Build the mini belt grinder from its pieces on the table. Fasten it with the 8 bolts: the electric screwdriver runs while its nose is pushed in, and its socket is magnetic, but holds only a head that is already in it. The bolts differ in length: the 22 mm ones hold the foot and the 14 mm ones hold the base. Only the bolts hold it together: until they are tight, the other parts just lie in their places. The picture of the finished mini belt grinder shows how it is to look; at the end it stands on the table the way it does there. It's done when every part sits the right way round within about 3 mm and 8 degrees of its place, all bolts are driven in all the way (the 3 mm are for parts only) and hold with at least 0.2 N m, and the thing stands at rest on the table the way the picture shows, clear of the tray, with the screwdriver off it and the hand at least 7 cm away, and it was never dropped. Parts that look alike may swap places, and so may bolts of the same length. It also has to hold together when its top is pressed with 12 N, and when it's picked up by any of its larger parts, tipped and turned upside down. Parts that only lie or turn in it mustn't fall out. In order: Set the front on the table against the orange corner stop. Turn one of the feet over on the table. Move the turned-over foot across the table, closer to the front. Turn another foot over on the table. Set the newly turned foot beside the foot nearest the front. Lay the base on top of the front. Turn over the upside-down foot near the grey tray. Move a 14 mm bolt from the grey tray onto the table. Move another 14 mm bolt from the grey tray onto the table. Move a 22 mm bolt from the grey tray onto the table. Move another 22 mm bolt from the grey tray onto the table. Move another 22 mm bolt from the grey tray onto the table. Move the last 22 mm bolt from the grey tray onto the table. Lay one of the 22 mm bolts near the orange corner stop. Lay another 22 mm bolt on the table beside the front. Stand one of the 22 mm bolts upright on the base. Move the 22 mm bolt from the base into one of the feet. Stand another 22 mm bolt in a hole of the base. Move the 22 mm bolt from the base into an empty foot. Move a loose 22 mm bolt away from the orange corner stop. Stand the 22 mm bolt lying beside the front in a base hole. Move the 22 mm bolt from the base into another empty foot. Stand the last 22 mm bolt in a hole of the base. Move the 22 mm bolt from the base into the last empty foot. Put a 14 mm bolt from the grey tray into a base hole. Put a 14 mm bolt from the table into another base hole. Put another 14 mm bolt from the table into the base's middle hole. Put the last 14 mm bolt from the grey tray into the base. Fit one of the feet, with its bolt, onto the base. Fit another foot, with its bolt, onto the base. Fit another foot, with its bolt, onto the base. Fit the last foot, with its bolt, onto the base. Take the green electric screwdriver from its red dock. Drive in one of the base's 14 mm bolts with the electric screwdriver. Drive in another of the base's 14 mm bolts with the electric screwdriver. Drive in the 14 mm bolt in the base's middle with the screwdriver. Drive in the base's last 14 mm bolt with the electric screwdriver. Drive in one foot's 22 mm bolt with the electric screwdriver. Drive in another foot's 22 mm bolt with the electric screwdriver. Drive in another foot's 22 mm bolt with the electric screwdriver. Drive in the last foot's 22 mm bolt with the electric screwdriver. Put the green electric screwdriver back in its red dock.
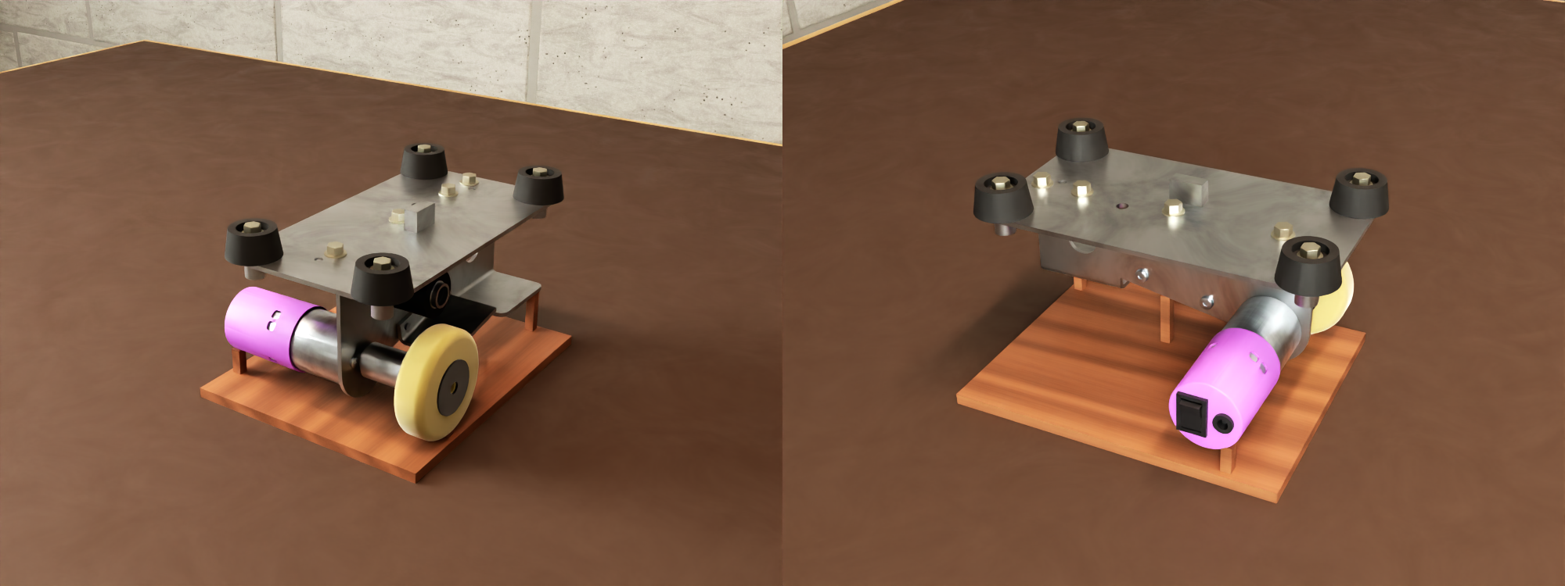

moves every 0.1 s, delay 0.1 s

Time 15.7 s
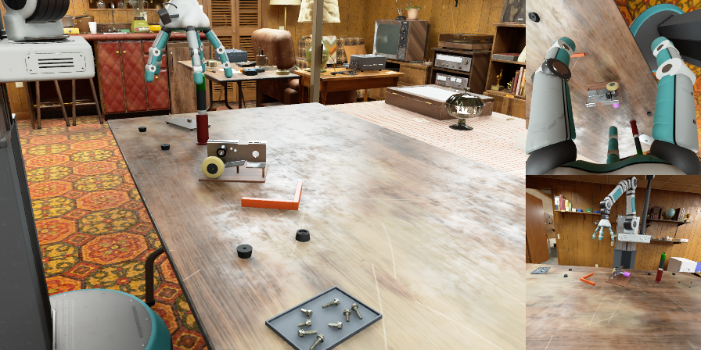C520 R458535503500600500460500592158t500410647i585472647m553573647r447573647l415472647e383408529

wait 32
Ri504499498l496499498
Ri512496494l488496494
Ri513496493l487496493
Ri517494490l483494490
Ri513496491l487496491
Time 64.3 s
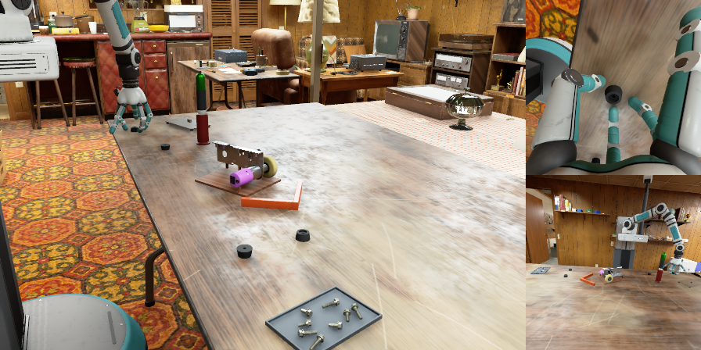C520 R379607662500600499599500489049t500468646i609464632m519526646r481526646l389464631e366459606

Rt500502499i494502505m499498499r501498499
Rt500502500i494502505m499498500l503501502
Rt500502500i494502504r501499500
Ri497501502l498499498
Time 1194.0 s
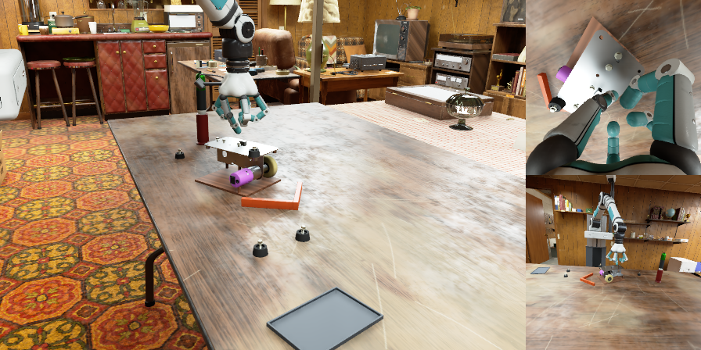C520 R483577545500600500579500562020t500500646i526491609m516522608r484522609l474492609e428452485

Rt500429503i570477526m531542535r469542535l429477525
Rt500431493i567478507m532544520r468544520l429477504
Rt500456490i546485489l452484488
Rt500480493i521493488l478493487
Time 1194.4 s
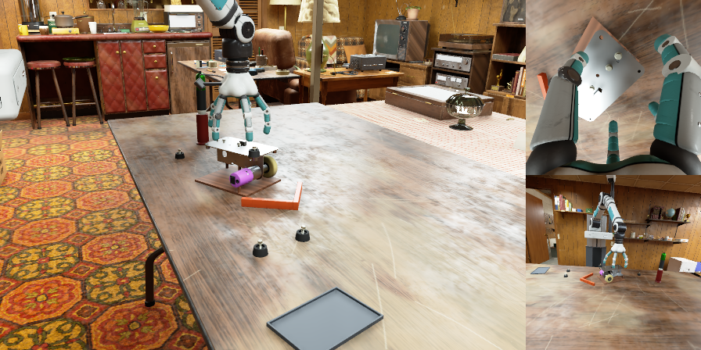C520 R483577545500600500579500562143t500421651i596469641m547565648r453565648l401468639e428452485

Rt500494497i510497492m503504499r497505499l491497493
Ri507498494
Rm501501500l496499497
Rl497499497
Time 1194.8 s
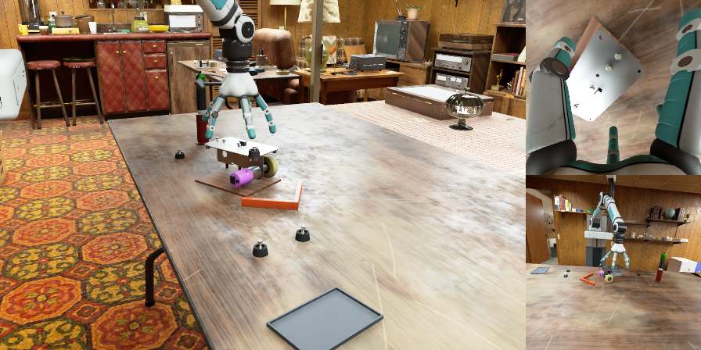C520 R483577545500600500579500562158t500410647i611464631m552572646r447573647l389464631e428452485

Rl499500499
R499499499t500502500m499498500r501499500
R495499503500499500500t500506500m497496500r503496500
R490499508500497500500t500509500m495493500r505493500
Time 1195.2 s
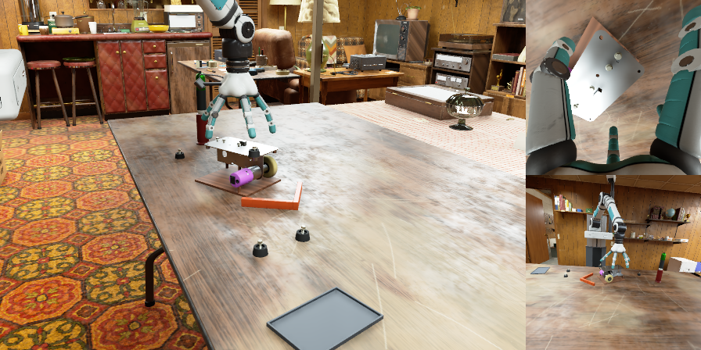C520 R483577545500600500579500562158t500411646i612464629m552572647r448572647l387463629e428452485

R483499517500495500500t500510500m494492500r506492500
R476498524500493500500t500510500m494492500r506491500
R471498531500492500500t500508500m494492500r506491500
R468498534500491500500t500506500m494491500r506491500
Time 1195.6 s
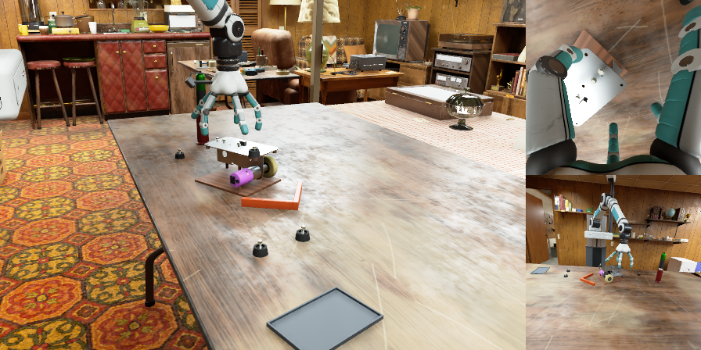C520 R474577554500600500573500568137t500424647i612464629m545562647r455562647l387464629e424453489

R466498535500491500500t500505500m493491500r506491500
R465498534501491500500t500506500m493491500r507491500
R466502533501490500500t500507500m493491500r507491500
R468508533500490500500t500508500m493491500r507491500
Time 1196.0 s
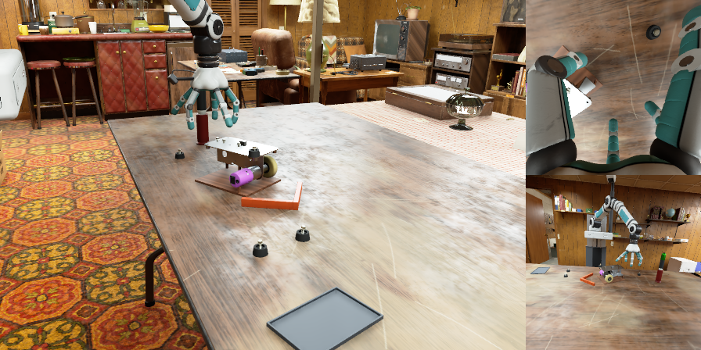C520 R460577569500600500563500577114t500431647i612464629m537551647r463551647l387464629e417456496

R471519531500490500500t500508500m493491500r507491500
R475528527501491500500t500508500m493490500r507490500
R479531522501491500500t500508500m493490500r507490500
R482529519501492500500t500508500m493490500r507490500
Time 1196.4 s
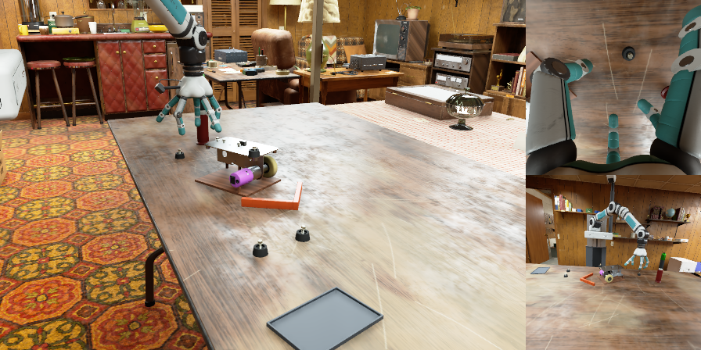C520 R448587582500600499552500586089t500441647i612464629m529540647r471540647l387464629e411466504

R487522514501494500500t500509500m493490500r507490500
R491514508501496500500t500510500m493490500r507490500
R496506503t500511500m496494500r506491500
Rt500511500m497495500r503495500
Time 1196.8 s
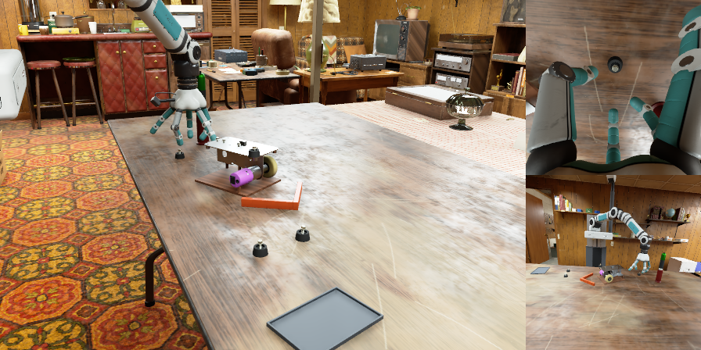C520 R443595587500600500544500590063t500453647i612464629m521529647r479529647l387464629e409476508

Rt500511500m497496500r502497500
R500499499500500500500t500511500
Rt500502499m498497499r502497499
Rt500503498i497501503m497496498r503496498l504501504
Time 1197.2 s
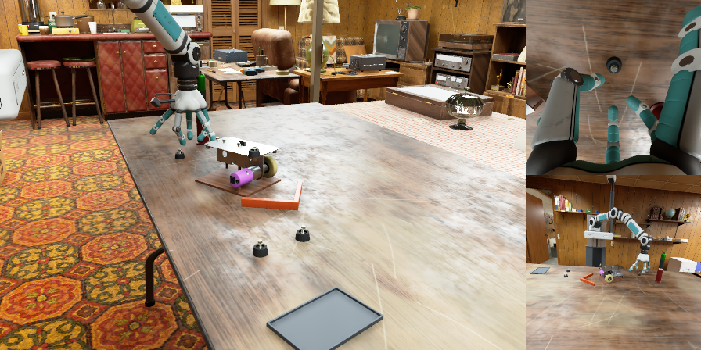C520 R443596588500600500544500590047t500466647i612464629m518525647r482525647l387464629e409477508

R499498498t500503498i496501504l506502505
Ri494502505l506502505
Rt500502500i494502505l505502504
Ri494502505l506502505
